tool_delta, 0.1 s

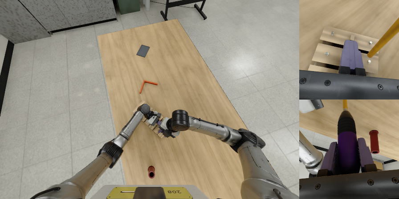R 81 630 51, -30 93 -20, 82 15 -56, 31. L 83 792 114, 73 43 -53, -59 0 -81, 0. Base. Head 0 69. Camera 1615, 0 93 37, 100 0 0

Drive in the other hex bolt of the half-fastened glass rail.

R499495504500500500469 L498501500500500500500 B500500500
